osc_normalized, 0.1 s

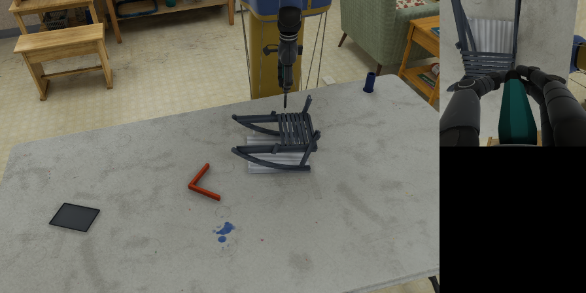R 734 -259 267, -2 0 -100, -97 24 2, 17, tips 0 -23 176, 15 15 177, -15 19 177. Base. Camera 1864 -688 1038, -74 11 -66, 20 98 -7

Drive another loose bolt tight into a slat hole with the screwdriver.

[-0.008, 0.001, 0.000, 0.000, 0.000, 0.000, 0.97, 0.000, 0.000, 0.000, 0.000, 0.000, 0.000, 0.000, 0.000, 0.000, 0.000, 0.000, 0.000]
